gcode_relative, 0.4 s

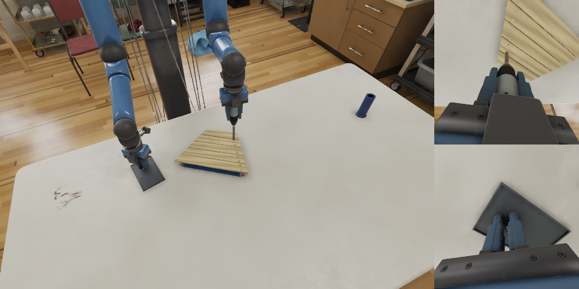R 424 -265 15, 0 0 -100, 57 82 0, 13. L 476 127 187, -1 0 -100, -22 -98 0, 33. Base. Camera 1102 -160 832, -61 20 -76, 38 92 -6

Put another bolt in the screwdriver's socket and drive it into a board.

T1 G91 G1 X-0.2 Y-0.9 Z3.0 A0.0 B0.0 C0.0 S12.1
T2 G91 G1 X0.0 Y0.0 Z0.0 A0.0 B0.0 C0.0 S0.0
